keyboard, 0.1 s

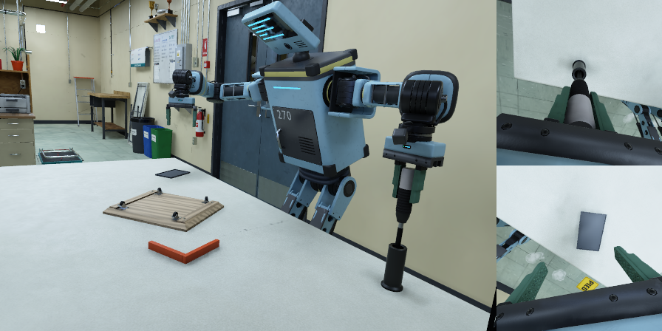R -300 169 1677, 0 100 0, -99 0 12, 110. L 355 200 753, 0 100 1, -54 -1 84, 31. Base. Camera 419, 1 20 98, 100 -6 0

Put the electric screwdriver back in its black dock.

L> f13 x31
